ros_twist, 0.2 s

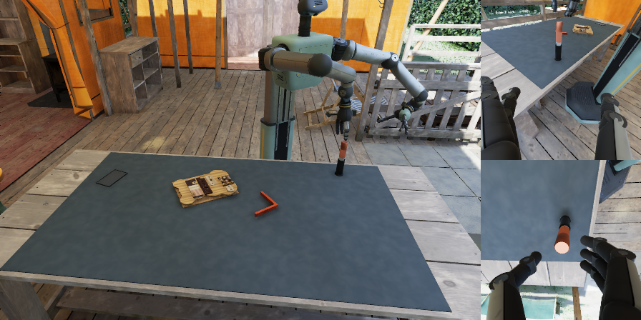R 393 46 256, 12 5 -99, -81 58 -7, 62, tips 0 -41 145, 23 39 146, 0 39 146, -23 39 146. L 381 475 200, 0 -91 -42, -100 0 0, 126, tips 0 76 145, 23 -102 130, 0 -74 147, -23 -102 129. Base. Camera 1362 -1198 987, -73 45 -52, 52 85 0

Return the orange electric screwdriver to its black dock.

finished: true
